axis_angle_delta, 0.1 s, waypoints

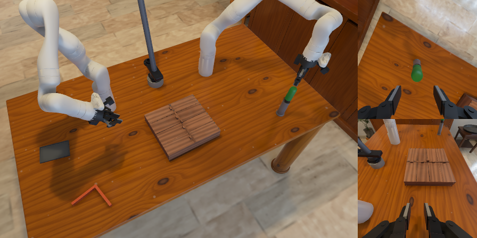R 330 -330 990, -4 64 -77, 100 6 0, 27. L 547 545 1046, 1 -1 -100, 49 -87 1, 62. Camera 1078 -391 1966, -51 27 -82, 45 89 1

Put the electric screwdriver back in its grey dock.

done
